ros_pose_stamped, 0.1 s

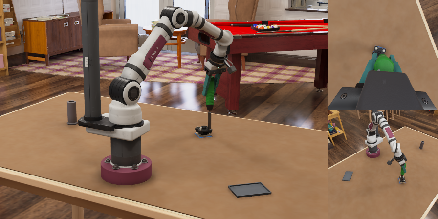R 498 -83 185, 20 29 -93, 87 -49 3, 32. Camera -1351 -843 701, 85 44 -28, 46 -89 1
pose: {position: {x: 0.4976, y: -0.0830, z: 0.1850}, orientation: {x: -0.847, y: -0.500, z: -0.164, w: 0.077}}
gripper: {position: 0.0317}

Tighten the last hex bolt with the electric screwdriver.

pose: {position: {x: 0.4772, y: -0.0704, z: 0.1749}, orientation: {x: -0.824, y: -0.532, z: -0.193, w: 0.014}}
gripper: {position: 0.0002}
